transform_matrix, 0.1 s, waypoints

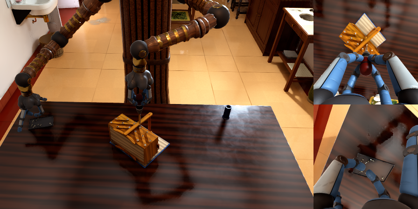R 508 -701 812, -1 -8 -100, 22 97 -8, 10, tips 0 -15 163, 144 0 159, 0 15 163, -146 0 158. L 712 -18 1121, 1 -3 -100, -78 63 -3, 28, tips 0 23 178, 22 0 177, 0 -24 178, -24 0 178. Base. Camera 1720 48 1982, -75 2 -66, 1 100 2
right matrix: -0.976 0.216 -0.014 0.508 0.216 0.973 -0.078 -0.701 -0.003 -0.080 -0.997 0.812; gripper: 0.010; thumb: 0.000 -0.015 0.163; index: 0.144 0.000 0.159; middle: 0.000 0.015 0.163; ring: -0.146 0.000 0.158
left matrix: -0.631 -0.775 0.014 0.712 -0.775 0.631 -0.031 -0.018 0.015 -0.030 -0.999 1.121; gripper: 0.028; thumb: 0.000 0.023 0.178; index: 0.022 0.000 0.177; middle: 0.000 -0.024 0.178; ring: -0.024 0.000 0.178
base: 0.000 0.000 0.000

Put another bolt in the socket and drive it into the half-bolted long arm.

right matrix: -0.976 0.216 -0.015 0.508 0.216 0.973 -0.078 -0.702 -0.003 -0.080 -0.997 0.813; index: 0.146 0.000 0.158
left matrix: -0.631 -0.776 0.018 0.712 -0.776 0.630 -0.036 -0.018 0.017 -0.036 -0.999 1.123; gripper: 0.013; thumb: 0.003 -0.004 0.160; index: -0.016 0.001 0.150; middle: 0.000 0.019 0.146; ring: 0.014 -0.001 0.151
base: 0.000 0.000 0.001
